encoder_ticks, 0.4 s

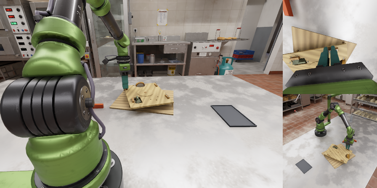R joints -6 40 -17 88 -3 63 45, 477 -55 59, 0 0 -100, 98 20 0, 11. Camera -174 -122 314, 90 -2 -43, -3 -100 -1
1984,2500,1850,3054,2008,2764,2561,11

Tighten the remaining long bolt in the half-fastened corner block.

2057,2483,1950,3067,1936,2746,2210,11
